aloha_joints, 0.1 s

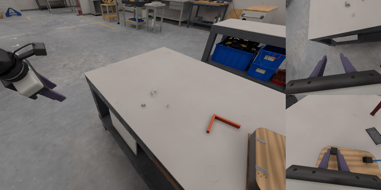R joints 71 77 -83 81 60 -100 126, 350 -664 109, -31 -49 -82, -85 52 1, 27. L joints 109 73 -99 119 75 -76 3, 513 342 257, 53 5 -85, -59 -70 -41, 57. Torso joints 345. Base. Camera 154 2 562, 76 2 -66, 3 -100 0
[1.910, 1.268, -1.725, 2.070, 1.305, -1.323, 0.049, 0.44, 1.245, 1.344, -1.452, 1.414, 1.042, -1.737, 2.200, 0.21, 0.345, 0.000, 0.000, 0.000]

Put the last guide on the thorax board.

[1.910, 1.267, -1.725, 2.070, 1.305, -1.323, 0.049, 0.44, 1.241, 1.344, -1.453, 1.413, 1.043, -1.730, 2.200, 0.00, 0.345, 0.000, 0.000, 0.000]
